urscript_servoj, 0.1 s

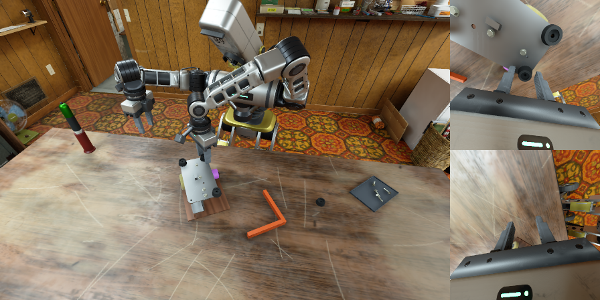R joints 107 62 -77 109 -73 113 -38, 379 -280 172, 0 0 -100, -100 0 0, 44. L joints 139 -5 -129 88 -32 65 25, 396 -41 109, 0 2 -100, -57 -82 -1, 41. Torso joints 220. Base. Camera 871 215 635, -69 -25 -68, -34 94 -1
servoj([1.8636, 1.0740, -1.3511, 1.8972, -1.2654, 1.9689, -0.6694]) # right
rq_move(152) # right
servoj([2.4308, -0.0866, -2.2513, 1.5416, -0.5570, 1.1279, 0.4411]) # left
rq_move(160) # left
set_torso([0.220])
set_base([0.000, 0.000, 0.0000])

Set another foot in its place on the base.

servoj([2.4297, -0.0866, -2.2514, 1.5418, -0.5570, 1.1273, 0.4408]) # left
rq_move(165) # left
set_base([0.000, 0.000, -0.0001])
